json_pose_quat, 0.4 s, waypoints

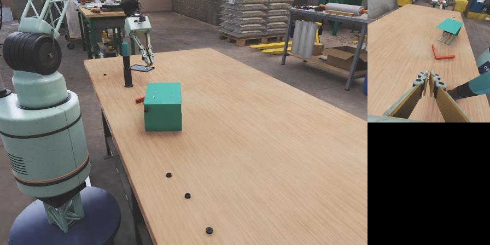R 609 -87 126, -35 -57 -75, -85 53 -1, 5. Base. Camera -607 -960 538, 78 43 -46, 48 -88 0
{"arm": {"position": [0.609, -0.087, 0.126], "rotation": [0.309, 0.449, -0.819, 0.178], "gripper": 0.005}, "base": [0.000, 0.000, 0.000]}

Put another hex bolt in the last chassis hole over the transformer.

{"arm": {"position": [0.496, -0.207, 0.154], "rotation": [0.474, 0.322, -0.796, 0.198], "gripper": 0.006}}
